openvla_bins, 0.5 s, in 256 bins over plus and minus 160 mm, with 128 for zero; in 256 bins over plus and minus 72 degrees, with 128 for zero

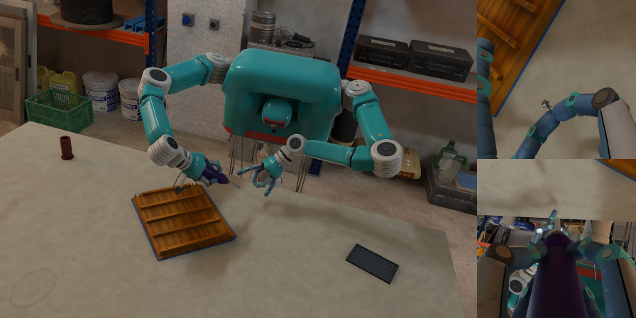R -81 50 1263, 60 35 72, -23 -79 57, 29, tips 0 -21 122, 21 0 123, 0 22 122, -21 0 122. L 54 90 1429, -72 64 25, -20 -54 81, 0, tips 0 5 110, 76 0 122, 0 -6 111, -75 0 122. Base. Camera 915, 12 -84 -53

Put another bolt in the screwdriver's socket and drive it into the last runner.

133 123 149 136 135 119 29 128 128 128 128 128 129 128 128 128 128 128 128 128 128 128 128 128 128 1 128 128 128 128 128 128 128 128 128 128 128 128 128 128 128
